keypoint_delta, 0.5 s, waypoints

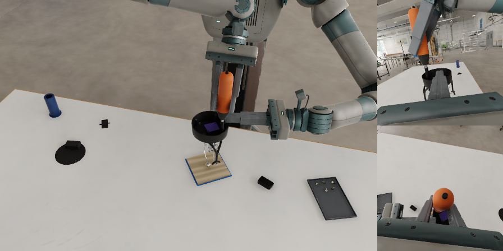R 89 564 675, -15 82 -55, -97 -1 25, 36. L 117 649 727, -100 3 8, 8 0 100, 0. Base. Camera 1626, 0 68 73, 100 1 0

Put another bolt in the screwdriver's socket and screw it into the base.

R499503500493500502512501497 L501501500499502500499502500
